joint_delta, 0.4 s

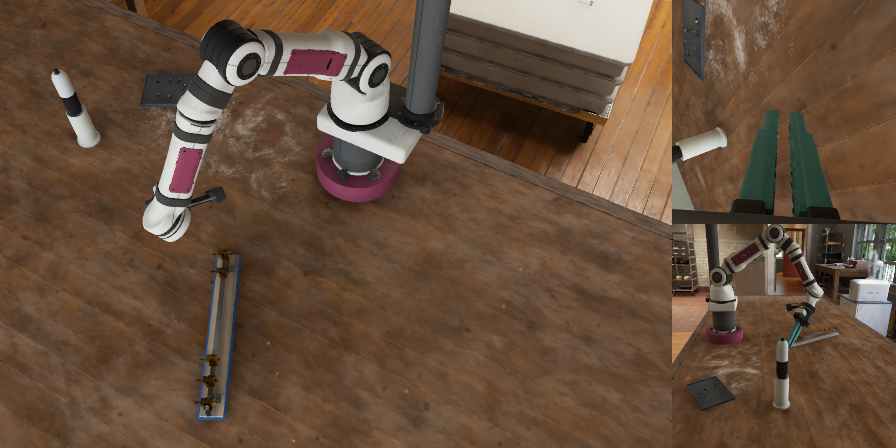R joints 18 49 101 -66 75 41, 273 -250 828, -50 -50 -71, 52 48 -71, 9. Camera 763 382 1848, -48 -27 -84, -49 87 -1

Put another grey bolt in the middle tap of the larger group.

R528500494512495527501
